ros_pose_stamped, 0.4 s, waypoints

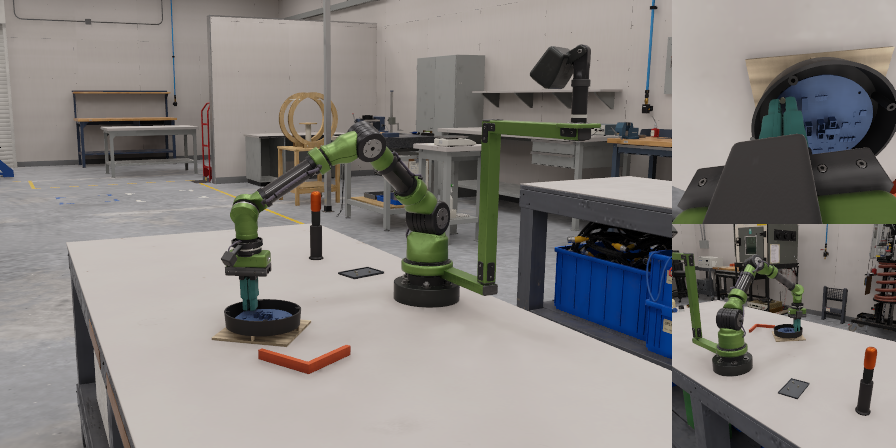R 481 26 51, -4 -5 -100, -84 54 1, 6. Camera 932 1552 513, -39 -90 -17, -92 40 0
pose: {position: {x: 0.4807, y: 0.0265, z: 0.0505}, orientation: {x: 0.478, y: -0.878, z: 0.012, w: 0.029}}
gripper: {position: 0.0061}

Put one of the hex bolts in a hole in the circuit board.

pose: {position: {x: 0.4801, y: 0.0258, z: 0.0491}, orientation: {x: 0.478, y: -0.878, z: 0.012, w: 0.029}}
gripper: {position: 0.0002}
